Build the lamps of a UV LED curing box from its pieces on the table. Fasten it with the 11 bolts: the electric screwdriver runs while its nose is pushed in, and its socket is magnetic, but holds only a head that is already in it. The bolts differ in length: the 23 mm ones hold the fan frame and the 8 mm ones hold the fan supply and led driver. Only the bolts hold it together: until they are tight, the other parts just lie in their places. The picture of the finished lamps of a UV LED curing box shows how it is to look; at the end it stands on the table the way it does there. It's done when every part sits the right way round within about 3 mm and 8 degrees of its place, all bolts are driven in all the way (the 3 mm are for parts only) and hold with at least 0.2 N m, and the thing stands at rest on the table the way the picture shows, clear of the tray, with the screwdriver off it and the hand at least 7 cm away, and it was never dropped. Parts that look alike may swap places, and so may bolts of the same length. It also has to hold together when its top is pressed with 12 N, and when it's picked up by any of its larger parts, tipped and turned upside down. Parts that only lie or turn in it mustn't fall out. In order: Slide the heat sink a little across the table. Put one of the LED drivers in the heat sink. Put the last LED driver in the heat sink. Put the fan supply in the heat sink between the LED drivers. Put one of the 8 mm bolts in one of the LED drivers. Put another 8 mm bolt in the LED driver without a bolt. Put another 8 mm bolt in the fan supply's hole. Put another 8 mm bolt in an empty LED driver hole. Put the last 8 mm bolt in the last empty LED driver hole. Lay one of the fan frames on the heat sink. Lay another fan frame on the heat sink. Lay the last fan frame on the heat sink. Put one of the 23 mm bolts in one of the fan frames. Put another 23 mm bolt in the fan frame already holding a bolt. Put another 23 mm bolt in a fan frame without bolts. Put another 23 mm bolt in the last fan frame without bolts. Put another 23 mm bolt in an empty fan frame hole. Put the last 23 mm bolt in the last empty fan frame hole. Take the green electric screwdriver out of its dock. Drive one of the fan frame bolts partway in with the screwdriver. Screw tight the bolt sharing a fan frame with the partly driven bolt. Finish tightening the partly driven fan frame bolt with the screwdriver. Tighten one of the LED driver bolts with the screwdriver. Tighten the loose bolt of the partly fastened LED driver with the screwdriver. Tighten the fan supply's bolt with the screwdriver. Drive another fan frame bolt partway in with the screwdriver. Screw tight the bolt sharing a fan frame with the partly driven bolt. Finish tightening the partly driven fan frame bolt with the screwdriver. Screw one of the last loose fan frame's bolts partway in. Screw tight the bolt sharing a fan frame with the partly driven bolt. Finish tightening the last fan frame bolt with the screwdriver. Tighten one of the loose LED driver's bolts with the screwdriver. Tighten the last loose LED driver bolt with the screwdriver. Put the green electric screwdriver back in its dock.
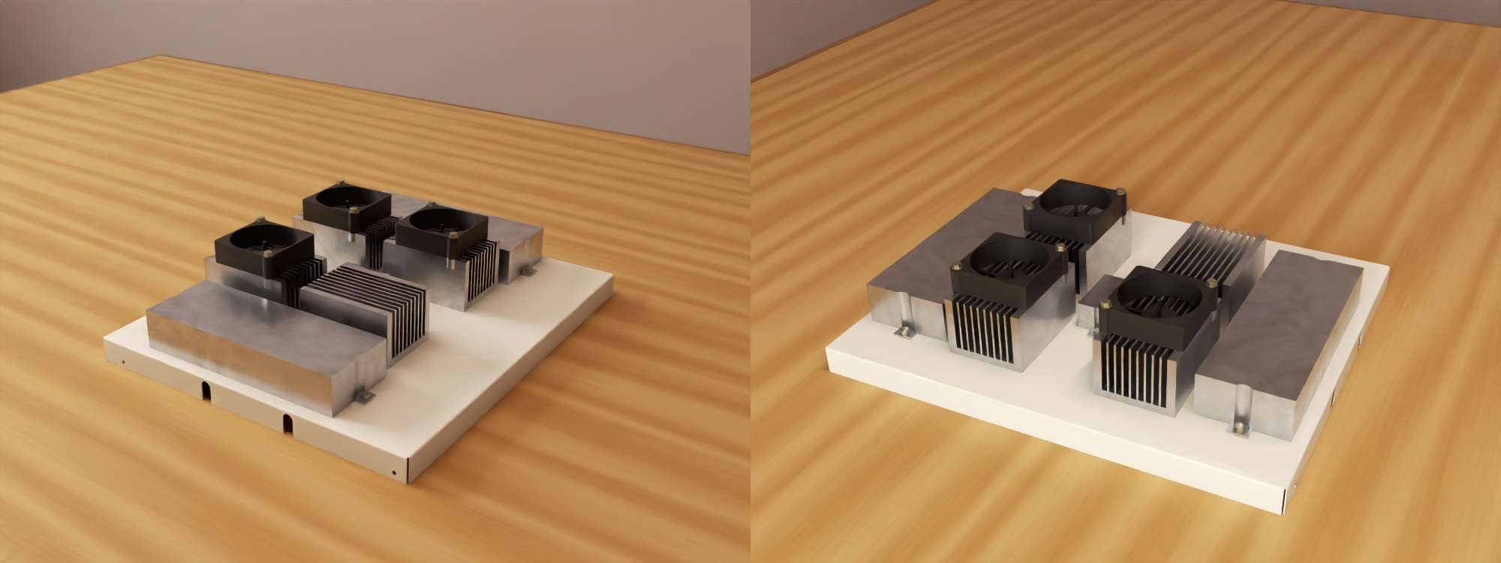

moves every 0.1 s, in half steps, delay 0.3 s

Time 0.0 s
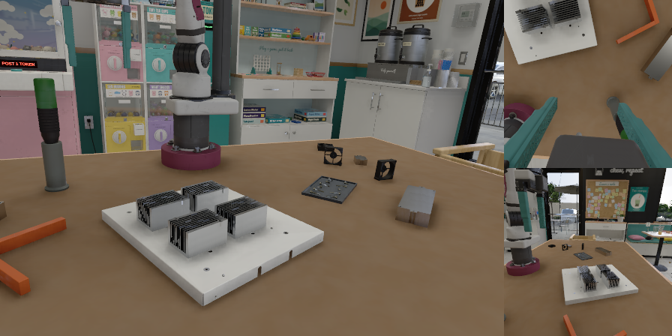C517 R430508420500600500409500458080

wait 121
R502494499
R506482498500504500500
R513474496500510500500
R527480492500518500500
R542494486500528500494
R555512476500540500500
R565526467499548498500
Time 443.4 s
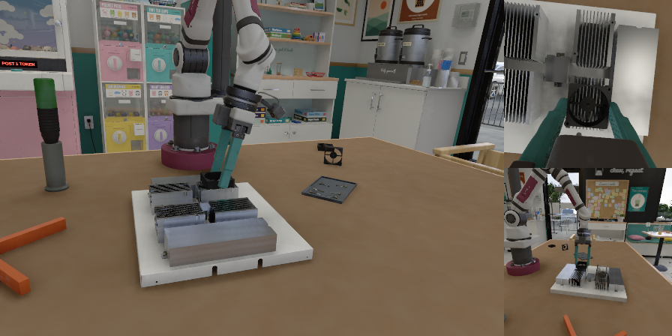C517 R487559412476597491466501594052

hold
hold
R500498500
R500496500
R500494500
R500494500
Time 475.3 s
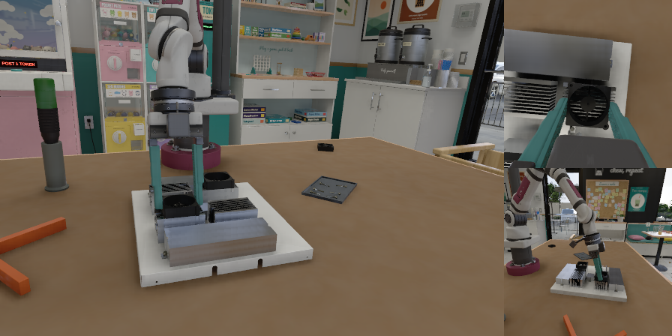C517 R473559380509597476406500466052

hold
hold
hold
hold
hold
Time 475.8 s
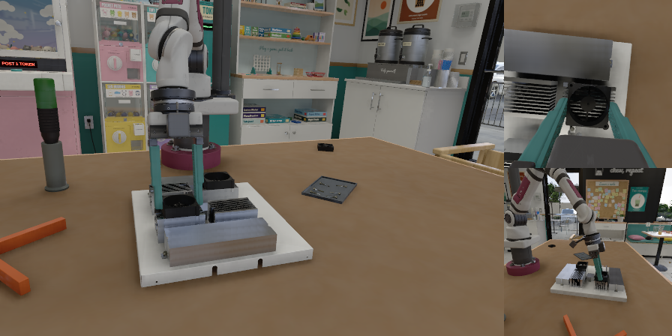C517 R473559380509597476406500466052

hold
hold
hold
hold
R500502500500500500515
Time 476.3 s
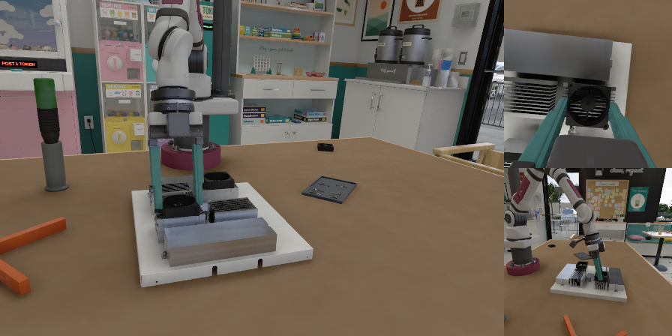C517 R473559380509597476406500466052

R500502500500500500508
hold
hold
hold
hold
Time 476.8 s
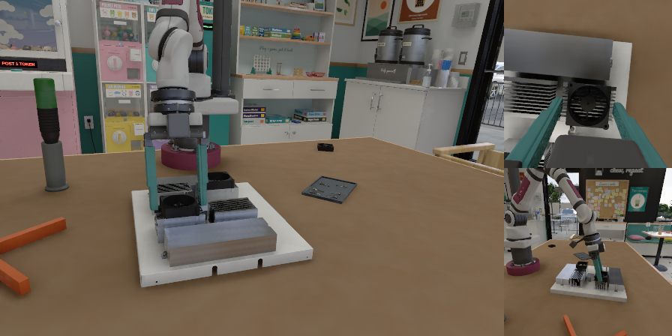C517 R473559380509597476406500466067

R500492500
R499476502
R502458506
R507440510502500499500
R518426513505502496500
R537418514508502491500
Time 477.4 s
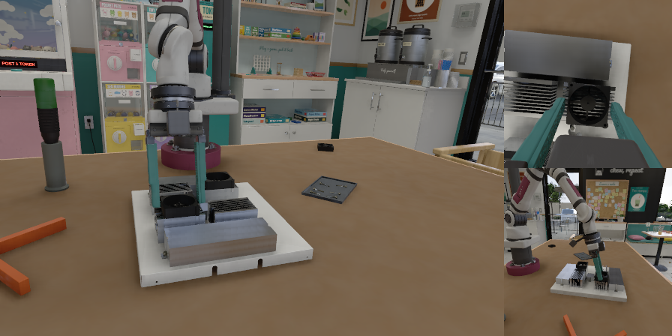C517 R473557380509597476406500466060

R560418520511502488500
R579428527515502485500
R593442534518502484509
R604452537521504486500
R607460540523504485500
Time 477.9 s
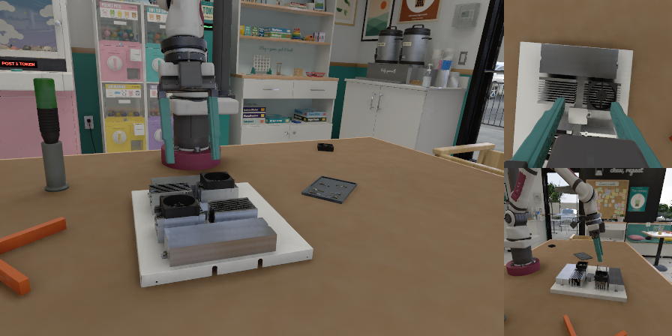C517 R480538384513597480406506467060

R609466546525504485500
R604472551525504485500
R599478555526504488500
R596484560526504490500
R593490565526504490500
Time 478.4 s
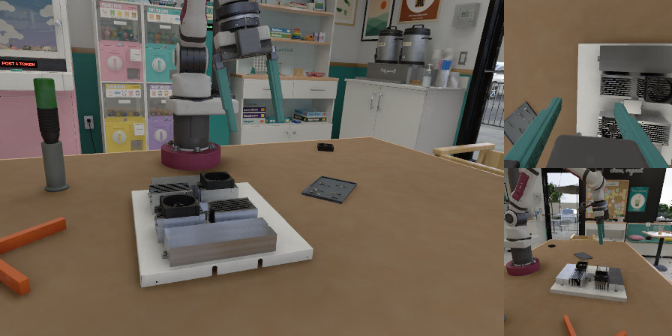C517 R505526394524597496406522473069

R591494570527504492500
R588496577527504494500
R584498584527504494500
R581502585526504497500
R573506589527502499500
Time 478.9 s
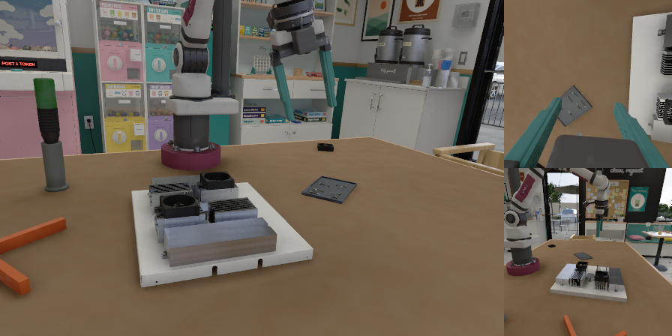C517 R532522411531593518407534484069

R565506596527502501500
R560506599527502501500
R556510602526504503500
R554512603526502505500
R548512603526502505500
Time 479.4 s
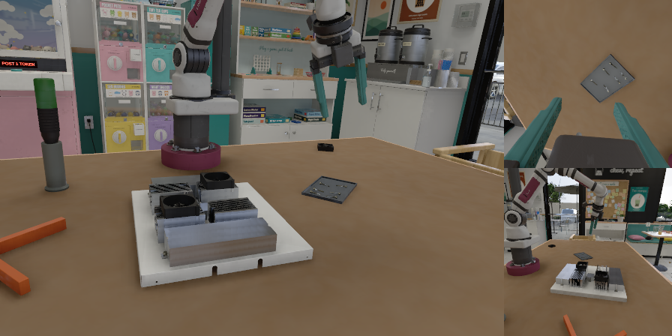C517 R549523432532588535407536494069

R542514604527502507500
R537518606525502507500
R531520610525500507500
R524522612525500507500
R520526613524500510500
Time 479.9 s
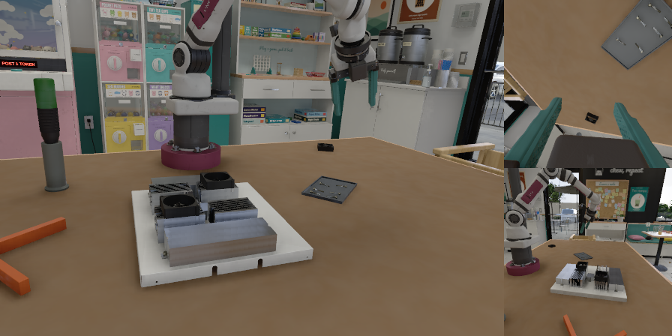C517 R562525458529580553405532504069

R515530612524500510500
R512530609522500510500
R508530608522500512500
R504532609522498512500
R502534610520498511500
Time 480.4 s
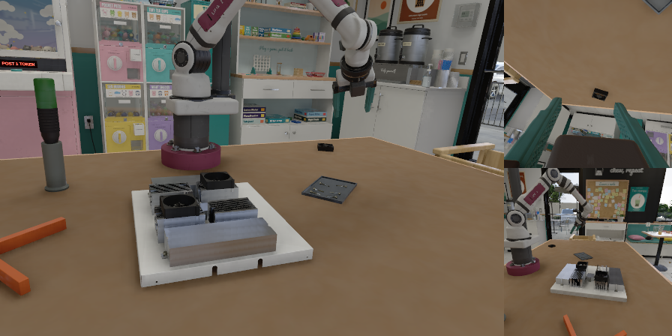C517 R568531486522570568403522509069

R500540608518498512500
R497546607517498510500
R496550603515498510500
R497552592513498509500
R498550580510500507500
